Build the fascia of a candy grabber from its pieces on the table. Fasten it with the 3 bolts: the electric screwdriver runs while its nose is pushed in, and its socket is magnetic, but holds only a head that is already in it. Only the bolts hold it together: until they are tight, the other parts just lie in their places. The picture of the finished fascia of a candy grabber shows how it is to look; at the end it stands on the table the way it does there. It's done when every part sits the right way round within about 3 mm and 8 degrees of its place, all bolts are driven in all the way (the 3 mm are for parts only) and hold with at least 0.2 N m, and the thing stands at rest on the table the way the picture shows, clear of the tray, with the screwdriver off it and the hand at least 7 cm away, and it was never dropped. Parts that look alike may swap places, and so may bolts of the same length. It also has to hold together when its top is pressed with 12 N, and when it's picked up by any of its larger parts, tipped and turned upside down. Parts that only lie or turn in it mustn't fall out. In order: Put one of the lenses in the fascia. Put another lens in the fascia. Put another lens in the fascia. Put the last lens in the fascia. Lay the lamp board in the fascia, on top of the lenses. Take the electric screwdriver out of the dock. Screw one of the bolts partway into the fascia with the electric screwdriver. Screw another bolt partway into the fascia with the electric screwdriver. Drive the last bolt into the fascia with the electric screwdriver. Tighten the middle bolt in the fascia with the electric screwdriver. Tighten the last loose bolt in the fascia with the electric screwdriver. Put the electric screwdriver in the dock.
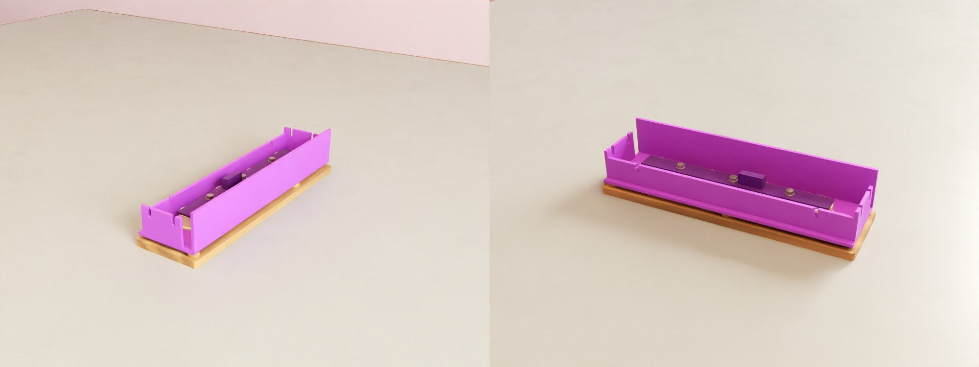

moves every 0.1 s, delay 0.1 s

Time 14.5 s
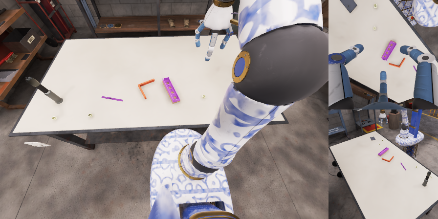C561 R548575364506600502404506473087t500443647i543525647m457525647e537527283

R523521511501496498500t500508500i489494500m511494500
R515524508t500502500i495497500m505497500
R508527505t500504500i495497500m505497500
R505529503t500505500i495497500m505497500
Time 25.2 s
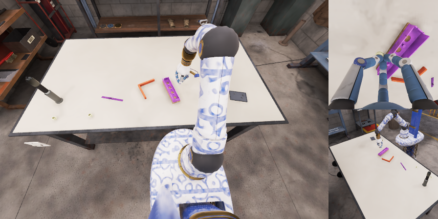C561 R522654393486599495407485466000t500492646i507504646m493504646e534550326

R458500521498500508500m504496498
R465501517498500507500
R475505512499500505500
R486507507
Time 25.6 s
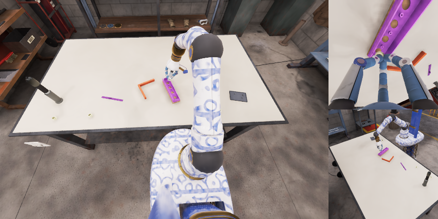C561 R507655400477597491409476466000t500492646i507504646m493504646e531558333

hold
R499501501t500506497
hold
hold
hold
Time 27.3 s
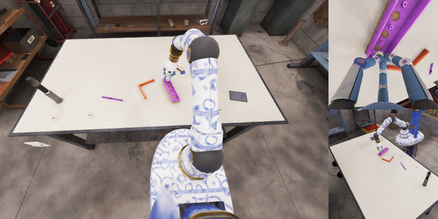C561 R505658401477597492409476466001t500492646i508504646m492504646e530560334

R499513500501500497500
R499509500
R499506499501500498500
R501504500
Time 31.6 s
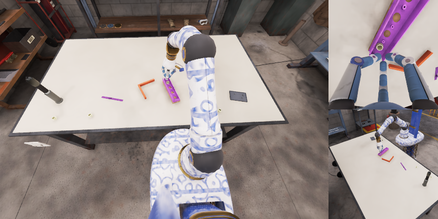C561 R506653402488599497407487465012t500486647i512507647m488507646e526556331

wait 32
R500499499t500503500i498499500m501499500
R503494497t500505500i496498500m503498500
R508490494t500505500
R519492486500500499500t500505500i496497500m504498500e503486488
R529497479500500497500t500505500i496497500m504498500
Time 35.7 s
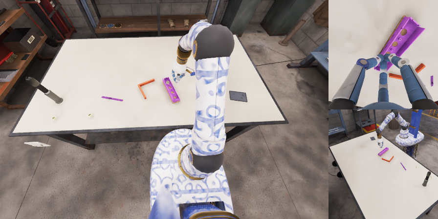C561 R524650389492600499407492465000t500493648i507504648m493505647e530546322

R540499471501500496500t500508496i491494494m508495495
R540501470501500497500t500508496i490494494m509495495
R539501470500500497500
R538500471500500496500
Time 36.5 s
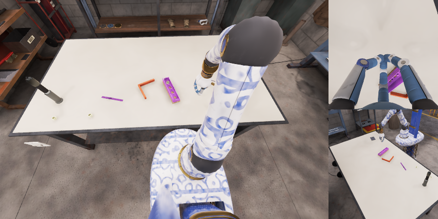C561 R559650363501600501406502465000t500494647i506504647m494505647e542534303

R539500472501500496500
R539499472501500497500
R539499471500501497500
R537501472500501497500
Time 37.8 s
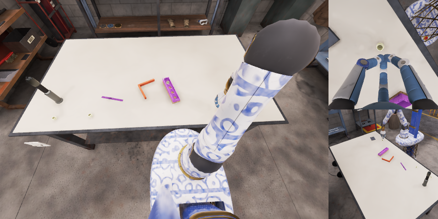C561 R586658343508600503406509466000t500494647i506504647m494505647e550533299

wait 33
R500501500
R502506499t500505497i493495496m506496496
R505513499t500499498i499498497m501499498
R505517499t500495499i503501499m497501499
R504517500501500499500t500495499i504502499m496501500
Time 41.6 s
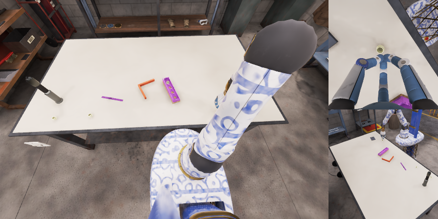C561 R587662343508600503406509466000t500493647i507504647m493504646e552534301

R502514499t500496500e503506511
R501510499
R500508500500500500500m499501500
R500507500
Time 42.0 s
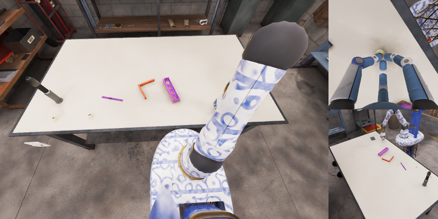C561 R588667343509600504407510466007t500488646i510506646m490505646e554537306

R501505500
R502502500
hold
Rt500498501
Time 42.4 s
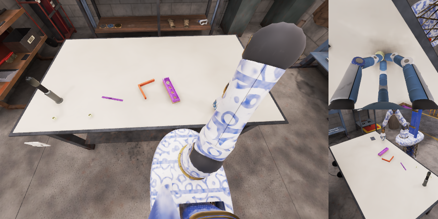C561 R588669343509600504407510466007t500490646i510506646m489506646e555538307

Rt500499501i499499500m501500500
Rt500503501i496498500m504498500
hold
Rt500503501i496498500m504498500
Rt500505500i501500500m500499500
Rt500502498i496497497m504497497
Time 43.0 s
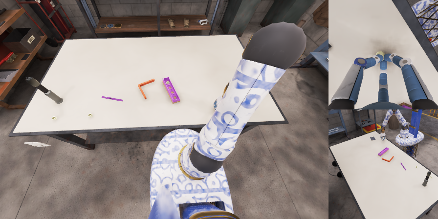C561 R588669343509600504407510466002t500492647i508505647m492505647e555538307

Rt500504497i492495495m508495495
hold
Rt500505498
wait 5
R499496500
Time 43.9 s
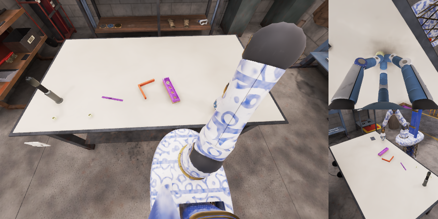C561 R588669343509600504407510466000t500493646i507505646m493505646e555538307

R498488501
R495476503m506495497
R491466504
R481469510499500502500i494495497
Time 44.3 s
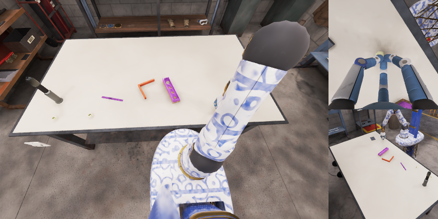C561 R587662344509600504407510466000t500493646i507505646m493505646e550534301

R469479518498500504500
R461489524498500505500
R458495526498500506500
R458498527498500506500
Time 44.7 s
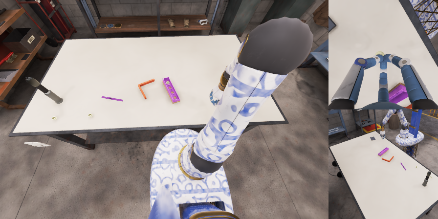C561 R573654352504600502406504466000t500492647i507505647m493504647e545533301

R457499528498500506500
R456500528498500506500t500506497
R456501527498500506500i495495497m505495497e489509518
R456501527499500506500
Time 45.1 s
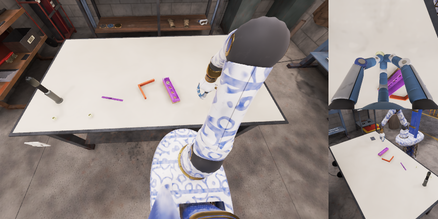C561 R557653362497600499406497466000t500492647i507505647m493504646e543535306

R455500527499500507500
R456500527498500507500
R456500528498500506500
R457500528499500506500
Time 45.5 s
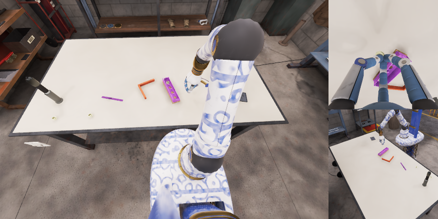C561 R538653373488599496407488466000t500492647i507504647m493504647e538540314

R456500528499500506500i496495497
R459500526499500506500
R462501525499500506500
R472503519499500505500
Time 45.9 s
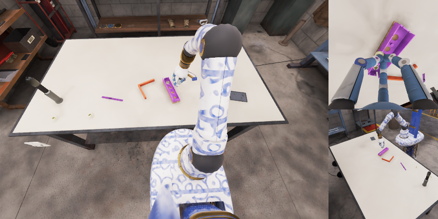C561 R519653385481598493408479466000t500492647i507504647m493504647e534546322

R482506512
R491505506
R497502502m504495497
hold
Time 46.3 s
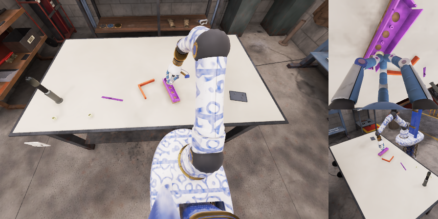C561 R510655391477597492409475467000t500492647i507504647m493504647e532552328

hold
hold
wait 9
R500501500i497495497
R498508499500500499500e494502501
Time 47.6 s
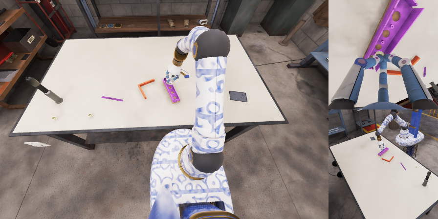C561 R510655391476597492409475467000t500492647i507504647m493504647e532552328

R497515498501500497500
R497517497501500497500m504495497
R498515498502500497500
R498512499502500497500
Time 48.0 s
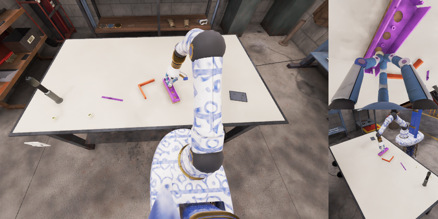C561 R510660390479598493408478466000t500492647i507504646m493504647e530553329

R498509499
R500505500
R500503500500500499500t500507496
R500502500
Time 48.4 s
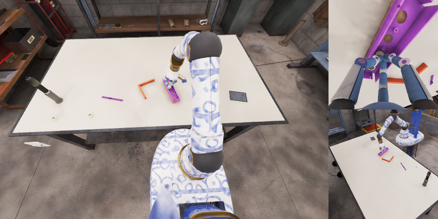C561 R509665390482598494408481466000t500492647i507504646m493504647e528554330

R501502500
R502501500501500499500
R501501501501500498500m504494497
R500502500501500498500i497496498
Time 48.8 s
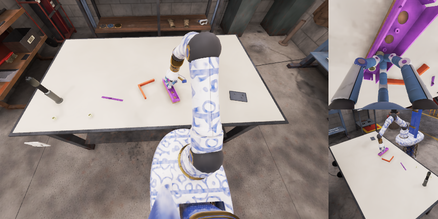C561 R510665390483598495408482466000t500492646i507504646m493504647e528554330

R500502500501500497500
R500501500501500497500
R499502500
R499502500500500499500
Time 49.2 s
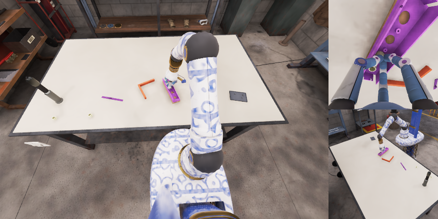C561 R510666391487599496407486466000t500493646i507504647m493504647e526554329

hold
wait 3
Rm504494496
Rt500504498i497497498m503496497
Rt500501500i499499500m501499500
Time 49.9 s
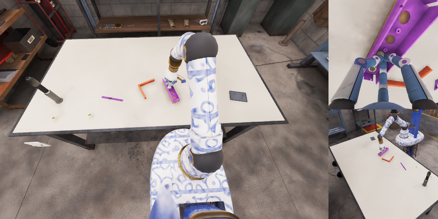C561 R509666391487599496407487466000t500493646i507504647m493504646e526554329

R500501500t500499500i501500500m499500500
Rt500498500i502501500m498501500
Rt500497500m498501500
Rt500497500i503501500m498501500
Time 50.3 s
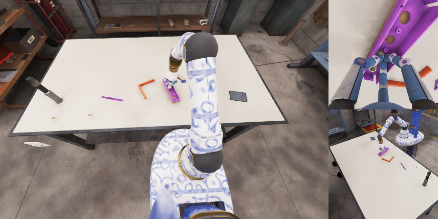C561 R509666391487599496407487466002t500492646i508505647m492505647e526554329

Rm497501500
hold
Rt500495501i505503501m495503501
Ri506503501m495503501
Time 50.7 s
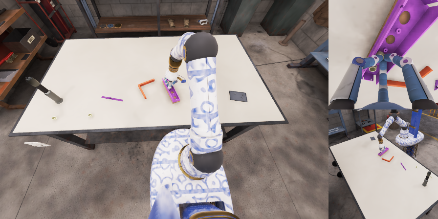C561 R509666391487599496407487466003t500491645i509505646m491504646e526554329

R500499499t500494501m494504501
R500498500t500493502i505504501
R500497500m496505502
R500495500t500493503i502504501
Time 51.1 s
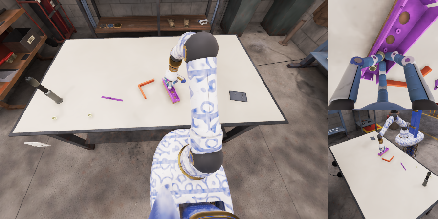C561 R510665391488599496407487466011t500488645i514506646m487505646e526554329

R501492500t500498501i496501499m503501499
R501489500t500503499i491497497m508497497
R501486501t500506498m508496496
R500482501
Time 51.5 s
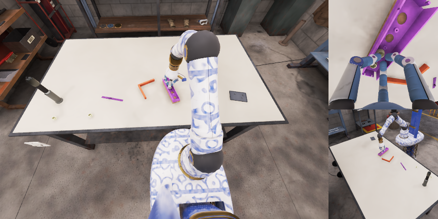C561 R510662391488599496407487466007t500487645i510506645m490506645e526552328

R499481501t500497502i504502502m496502502
R499483501t500496502
R499488500
R499494500
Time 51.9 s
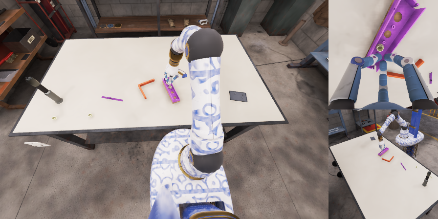C561 R510654391488599497407487466009t500487646i511506646m489506646e526550325

hold
hold
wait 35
B500502500
B500508500
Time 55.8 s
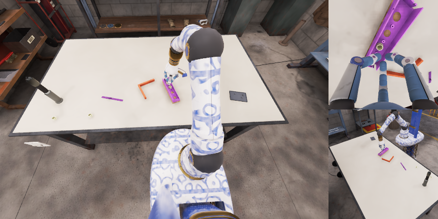C561 R509653391488599496407487466011t500486647i512507646m488507646e526549325

B500516500
B500524500
B500530500
B500537499
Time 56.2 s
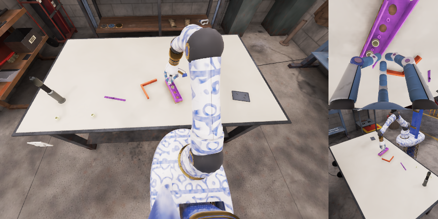C561 R509653391487599496407487466011t500486647i512507646m488507646e526549325

B500542499
B500547499
B500551500
B500554500
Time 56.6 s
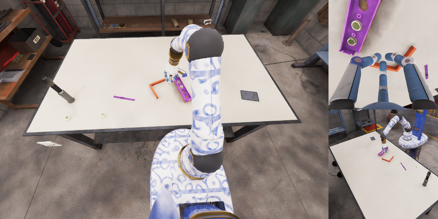C561 R509653391487599496407487466011t500486647i512507646m488507646e526549325

B500555500
B500556499
B500555499
B500554499
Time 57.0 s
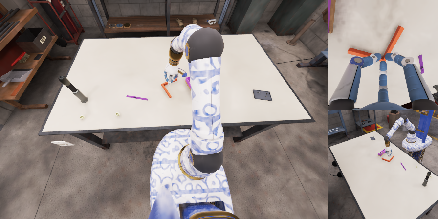C561 R509653391488599496407487466011t500486647i512507646m488507646e526549325

B500551500
B500546500
B500541499
B500537499
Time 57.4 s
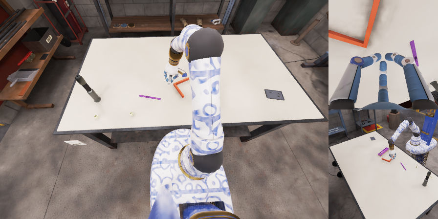C561 R509653391488599496407487466011t500486647i512507646m488507646e526549325

B500530500
B500522500
B500514500
B500507500
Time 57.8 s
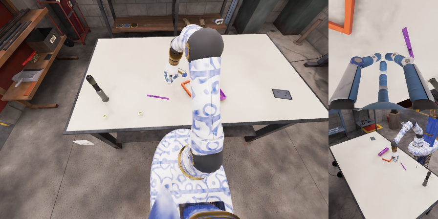C561 R509653391488599496407487466011t500486647i512507646m488507646e526549325

hold
hold
hold
hold
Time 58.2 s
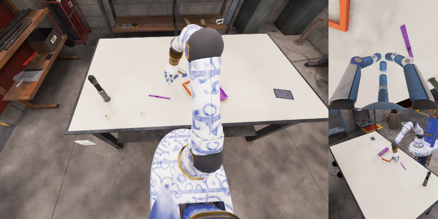C561 R509653391488599496407487466011t500486647i512507646m488507646e526549325

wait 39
Rt500501500i499500500m501500500
R498495498t500505500i496498500m504498500
R496490495
R488490488501500499500t500505500i496498500m504498500
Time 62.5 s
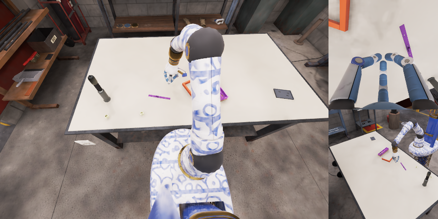C561 R509652390488599496407487466008t500489647i510506647m489506647e526549324

R480495480501500497500t500505500i496497500m504498500
R472499473501500496500t500505500i496497500m504498500
R470501469501500496500i496497500m504497500
R468502467501500496500t500504498i495497497m505497497
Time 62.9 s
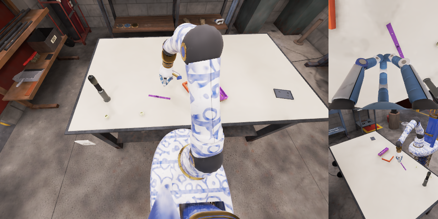C561 R500651381492600498407491466000t500493648i507504648m493505647e522544318

R468501467501500496500t500508496i491495495m509494495
R467500467501499496500i490494494m509494494
R467498467501499496500t500508496
R466498466501500496500m509495495
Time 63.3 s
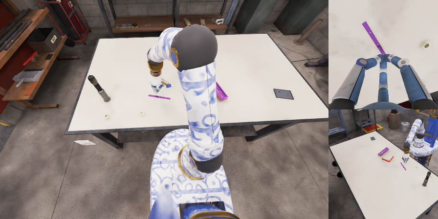C561 R486651368497600500406498465000t500494647i506504647m494504647e515540309

R467499466501500496500
R467500467501500496500
R466500467500500496500
R466499468501500496500
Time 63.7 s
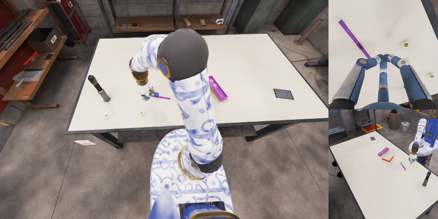C561 R472651354503600502406504465000t500494647i506504647m494504647e509538302

R468499469501500496500
R475505474
R482513482500500499500
R489517489e485507499
